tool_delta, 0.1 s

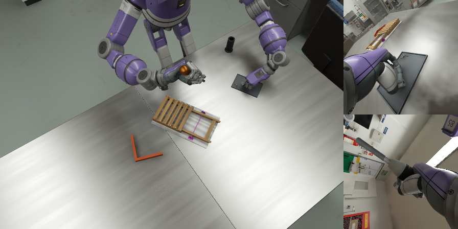R 86 702 482, 71 -13 -69, 55 -52 66, 0, tips 35 66 101, 20 37 70, 5 35 69, -9 32 63. L 379 1103 724, -8 100 0, 90 8 42, 0, tips 18 -41 105, 20 -53 106, 7 -45 63, -10 -43 56. Base. Camera 1100, -3 89 45, 100 3 0

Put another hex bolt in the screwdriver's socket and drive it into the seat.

R500500501500501500500t498505497i501509485m500510487r499512489 L500500499500500500500t500495498i500505498m500500500r500500500 B500500500
